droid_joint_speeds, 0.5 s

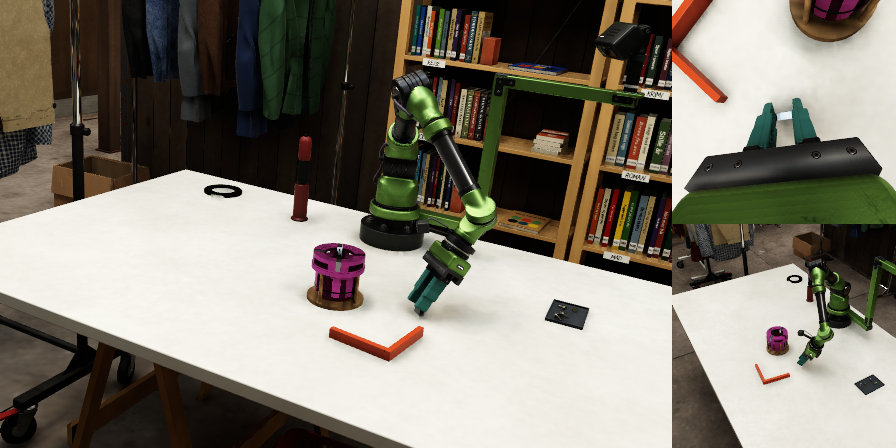R joints -17 43 35 104 -85 73 -65, 380 219 30, 35 -36 -87, -71 -70 0, 25. Camera 1676 620 633, -86 -40 -32, -45 89 9

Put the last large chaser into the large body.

[0.02, -0.10, 0.02, -0.02, 0.09, 0.08, -0.10, 0.99]
